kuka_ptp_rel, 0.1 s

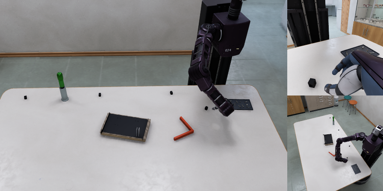R joints 81 33 -130 84 -41 72 101, 313 -149 62, -55 -31 -78, -48 88 -2, 13, tips 13 21 105, 13 58 105, 5 36 62, -9 34 55, -18 33 50. Torso joints 687. Base. Camera 1494 -907 1328, -73 19 -66, 24 97 1

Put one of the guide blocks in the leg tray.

PTP_REL {A1 -0.34, A2 -1.27, A3 -1.53, A4 -1.11, A5 0.22, A6 1.22, A7 -1.58}
GRIP(12.9)
SET_torso({t1 1.6})
